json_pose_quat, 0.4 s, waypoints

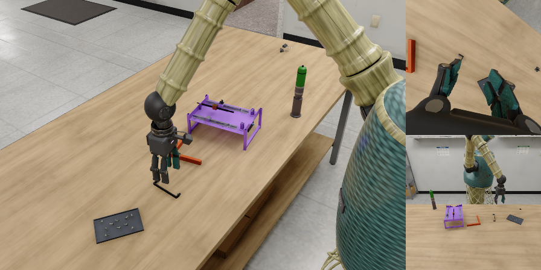R 677 -172 164, 1 3 -100, 26 97 3, 61. Base. Camera 414 646 946, 14 -78 -61, -99 -15 -3
{"arm": {"position": [0.677, -0.172, 0.164], "rotation": [0.001, 0.130, 0.991, 0.014], "gripper": 0.061}, "base": [0.000, 0.000, 0.000]}

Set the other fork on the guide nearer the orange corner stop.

{"arm": {"position": [0.705, -0.078, 0.144], "rotation": [0.004, 0.122, 0.992, 0.010], "gripper": 0.067}}
